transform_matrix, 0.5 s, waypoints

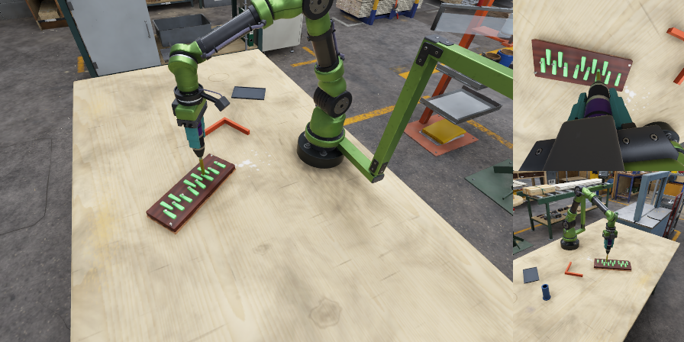R 419 -29 939, 1 -1 -100, -55 -83 0, 37. Camera 520 583 1430, -29 -63 -72, -91 41 1
matrix: 0.833 -0.553 0.006 0.419 -0.553 -0.833 -0.008 -0.029 0.009 0.004 -1.000 0.939; gripper: 0.037

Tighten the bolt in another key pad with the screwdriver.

matrix: 0.834 -0.552 0.006 0.420 -0.552 -0.834 -0.009 -0.029 0.010 0.004 -1.000 0.934; gripper: 0.027
